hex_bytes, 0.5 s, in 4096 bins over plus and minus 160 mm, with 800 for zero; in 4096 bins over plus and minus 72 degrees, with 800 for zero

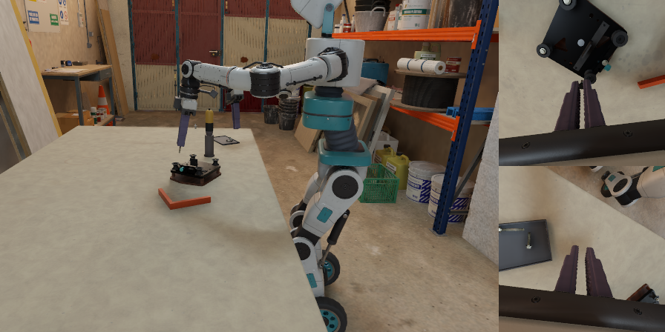R -46 392 1732, 11 92 -37, 35 -39 -85, 13. L -232 355 1281, -18 98 3, 27 8 -96, 7. Base. Camera 491, 1 32 95, 100 -4 0

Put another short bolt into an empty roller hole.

83D6687CC8C58D6428E6675E8A88F87DB7D77F6FFB800800800
